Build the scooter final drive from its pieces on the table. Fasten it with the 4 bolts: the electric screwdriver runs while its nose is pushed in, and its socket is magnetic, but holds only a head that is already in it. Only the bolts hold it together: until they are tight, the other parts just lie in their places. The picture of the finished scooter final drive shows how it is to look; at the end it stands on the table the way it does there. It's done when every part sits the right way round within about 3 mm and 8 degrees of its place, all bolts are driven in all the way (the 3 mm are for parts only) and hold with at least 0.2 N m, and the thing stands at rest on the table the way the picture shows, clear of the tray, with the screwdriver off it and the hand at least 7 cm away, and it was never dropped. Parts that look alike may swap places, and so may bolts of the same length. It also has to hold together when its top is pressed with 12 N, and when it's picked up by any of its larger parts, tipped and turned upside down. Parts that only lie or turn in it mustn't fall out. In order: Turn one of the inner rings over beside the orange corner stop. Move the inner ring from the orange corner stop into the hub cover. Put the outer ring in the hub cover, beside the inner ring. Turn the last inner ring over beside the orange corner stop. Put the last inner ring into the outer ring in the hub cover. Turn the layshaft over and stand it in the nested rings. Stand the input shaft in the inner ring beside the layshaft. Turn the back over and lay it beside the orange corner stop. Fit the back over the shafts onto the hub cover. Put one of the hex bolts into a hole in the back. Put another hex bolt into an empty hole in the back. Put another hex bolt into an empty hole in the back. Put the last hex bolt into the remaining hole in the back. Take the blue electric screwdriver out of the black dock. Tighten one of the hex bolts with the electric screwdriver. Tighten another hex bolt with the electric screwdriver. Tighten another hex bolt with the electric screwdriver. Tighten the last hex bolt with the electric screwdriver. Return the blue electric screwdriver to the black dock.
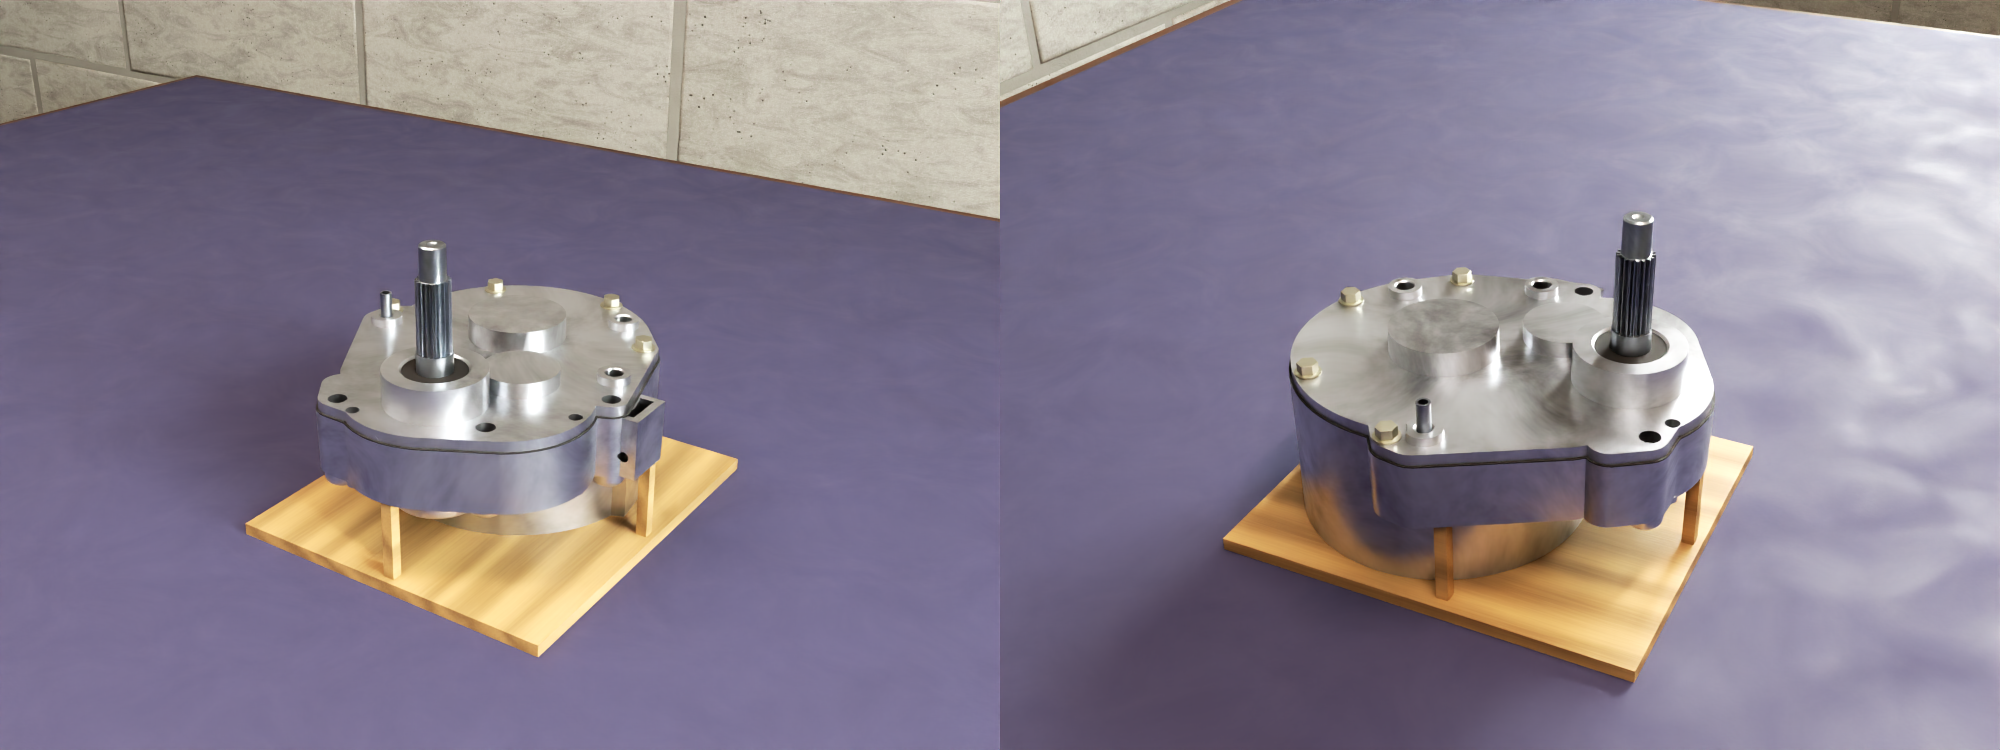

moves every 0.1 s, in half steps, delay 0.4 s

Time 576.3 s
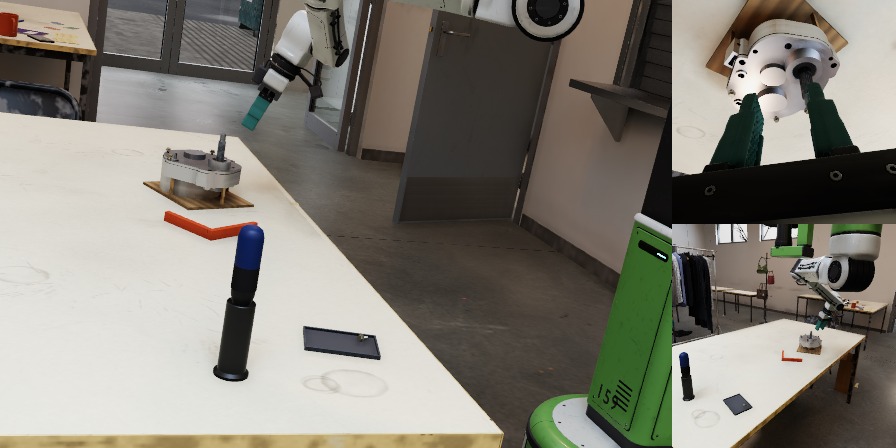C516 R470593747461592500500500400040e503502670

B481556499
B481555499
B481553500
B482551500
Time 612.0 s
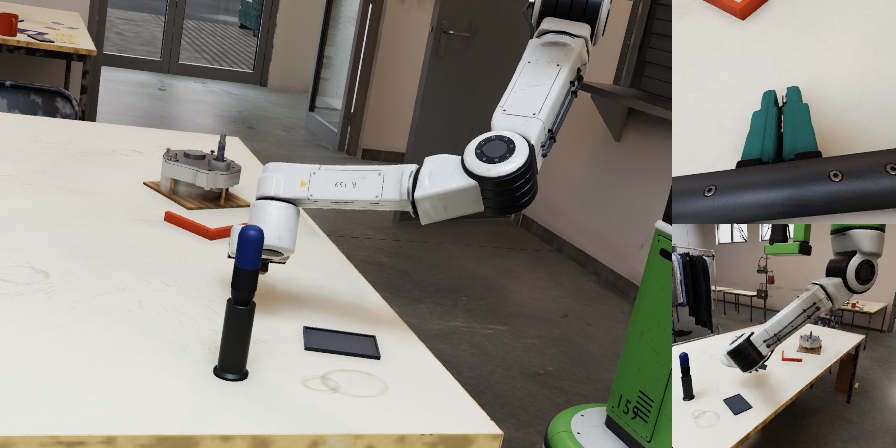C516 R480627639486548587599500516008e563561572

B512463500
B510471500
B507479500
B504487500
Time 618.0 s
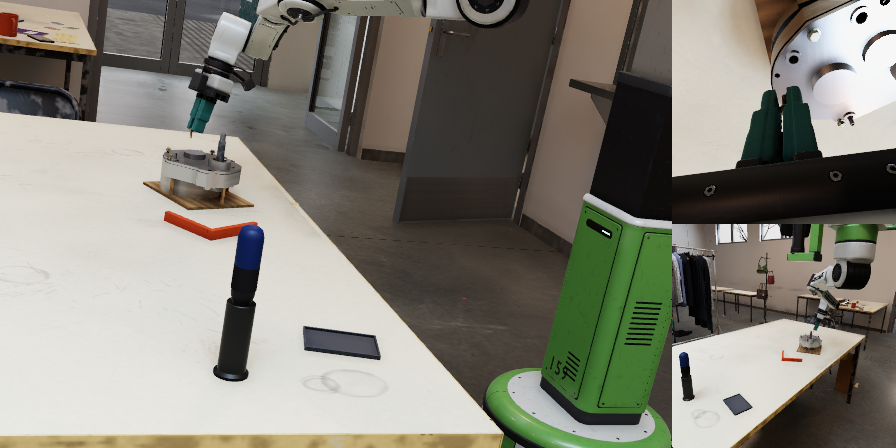C516 R436606775479596482565500424008e489519717

hold
hold
hold
hold
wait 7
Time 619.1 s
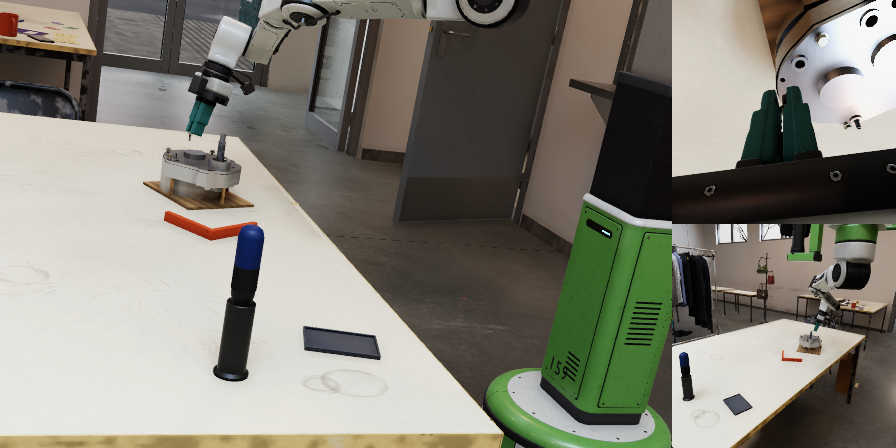C516 R436607776478596482565500424008e489519717

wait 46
R501500502
R501502502
R501506502
R500508500
R500508500
R498508499
R500510500
R501510502
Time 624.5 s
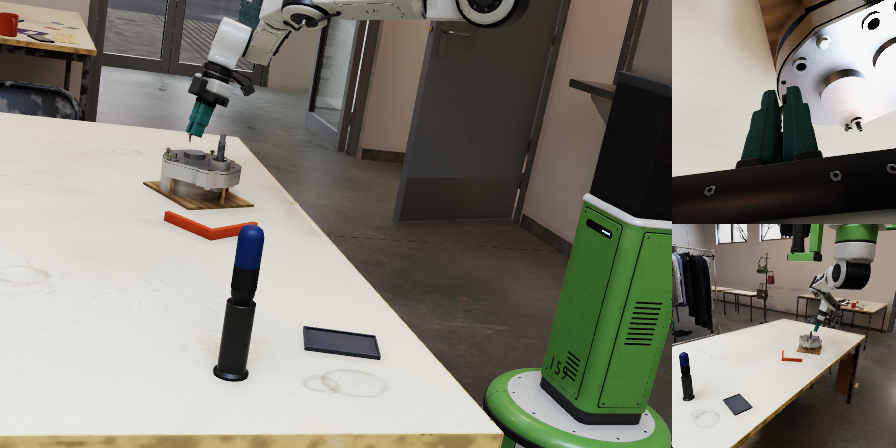C516 R436608776479596482565500424008e490520718

R501510502
R500510500
R502510499
R500506500
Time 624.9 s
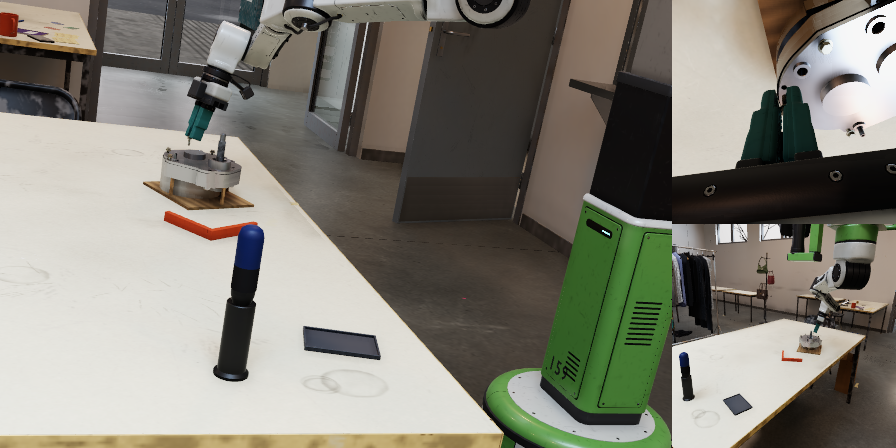C516 R436610776479596482565500424008e491522719

R500504500
R500504500
R502504499
R502506499
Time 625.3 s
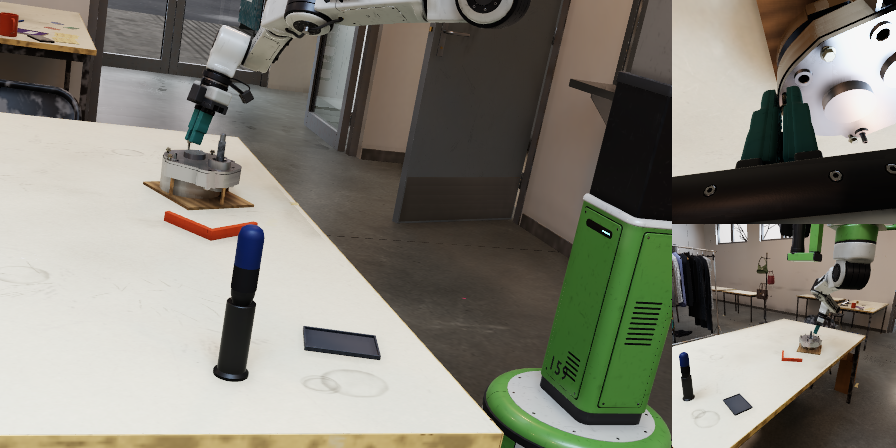C516 R436612776479596482565500424008e491523719

hold
R500500500500500500500
hold
hold
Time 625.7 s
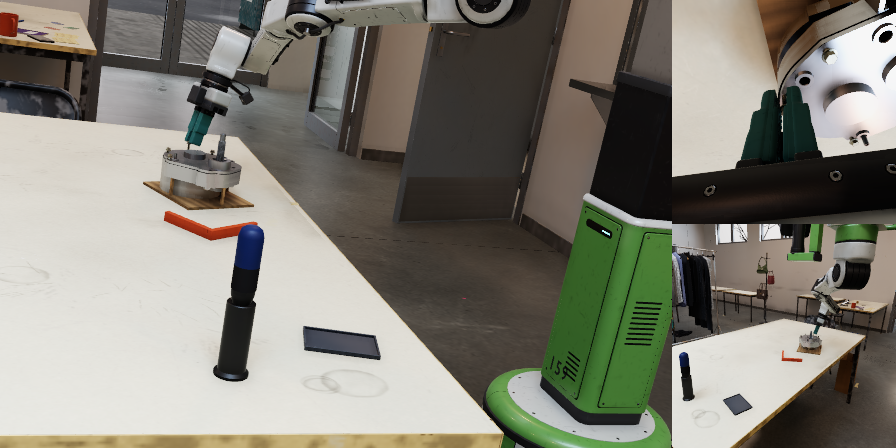C516 R436613776478596482565500424008e492524720

hold
hold
hold
hold
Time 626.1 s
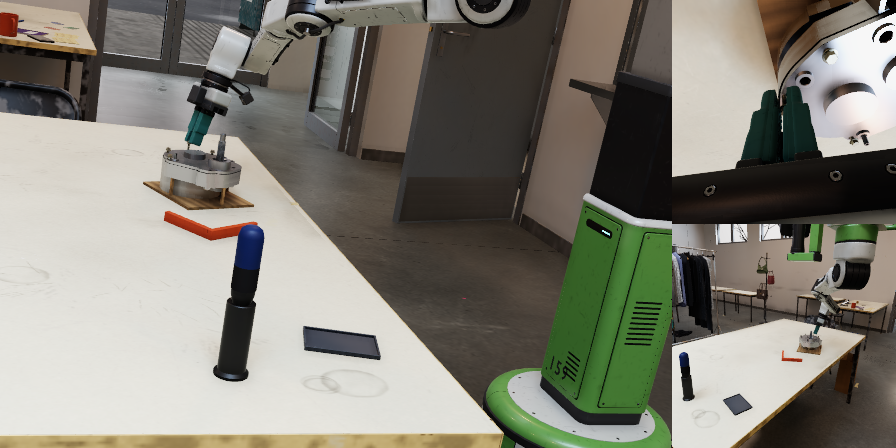C516 R436613776478596481565500424008e492524720

R501500498
R501500496
hold
R502500499
R503500503
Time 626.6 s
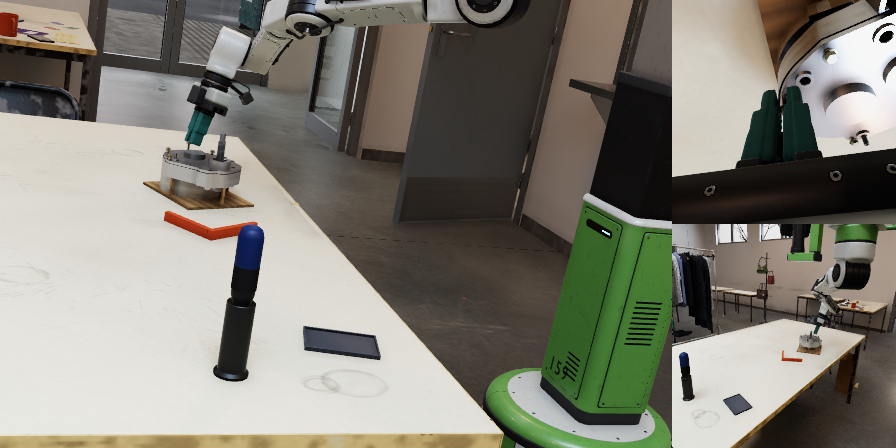C516 R436613776478596482565500424008e492524720

R501500504
R499500504
R496500501
hold
